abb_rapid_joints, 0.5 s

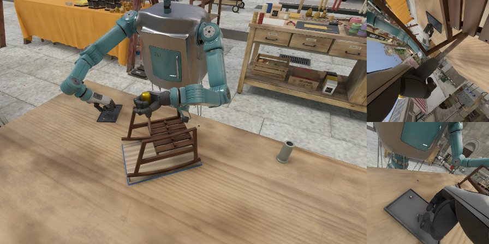R joints 75 24 -66 61 101 -95 -84, 506 -144 22, -16 -7 -98, -51 86 2, 0, tips 17 36 106, 19 58 108, 6 44 75. L joints 47 26 -7 93 92 -59 -136, 662 182 252, 93 -35 -6, 35 94 2, 0, tips 36 -63 103, 20 -36 70, 5 -35 69. Torso joints 216. Base. Camera 1086 590 678, -68 -34 -65, -46 89 1
T_ROB_R: MoveAbsJ [74.8,23.8,-66.0,60.7,101.3,-95.2,-84.0], vmax, fine, tool0;
T_ROB_R: g_MoveTo 0.4;
T_ROB_R: Set_thumb [17.3,35.8,106.1];
T_ROB_R: Set_index [18.5,58.4,107.9];
T_ROB_R: Set_middle [6.4,44.0,74.6];
T_ROB_L: MoveAbsJ [46.9,26.3,-7.0,92.7,92.4,-58.9,-135.6], vmax, fine, tool0;
T_ROB_L: g_MoveTo 0.0;
T_ROB_L: Set_thumb [35.6,-62.8,103.0];
T_ROB_L: Set_index [19.6,-35.7,70.2];
T_ROB_L: Set_middle [5.4,-35.0,69.2];
Set_torso [216.0];
Set_base [0.0,0.0,0.0];

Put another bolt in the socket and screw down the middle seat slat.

T_ROB_R: MoveAbsJ [74.0,23.3,-66.5,60.0,99.8,-93.9,-84.8], vmax, fine, tool0;
T_ROB_R: g_MoveTo 0.6;
T_ROB_R: Set_thumb [17.4,35.8,106.2];
T_ROB_R: Set_index [17.7,58.2,107.8];
T_ROB_R: Set_middle [6.4,44.0,74.7];
T_ROB_L: MoveAbsJ [46.4,26.0,-6.8,92.3,92.8,-58.9,-136.7], vmax, fine, tool0;
T_ROB_L: Set_thumb [34.4,-64.5,102.5];
T_ROB_L: Set_index [22.0,-45.7,55.1];
T_ROB_L: Set_middle [5.7,-46.7,58.8];
